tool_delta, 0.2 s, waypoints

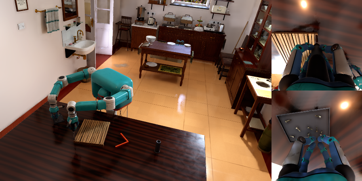R -678 1260 1604, 0 100 -1, -33 -1 -95, 12, tips 0 -12 123, 13 0 123, 0 13 123, -12 0 123. L -421 1139 1326, -1 100 3, -76 2 -65, 22, tips 0 19 122, 19 0 122, 0 -17 122, -17 0 122. Base. Camera 2069, 4 49 87, 100 -8 0

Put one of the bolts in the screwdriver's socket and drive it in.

R500500500500500500501t500500500i499500500m500500500r501500500 L500500502500500500485t499477486i470509480m496522487r532508477 B500500500
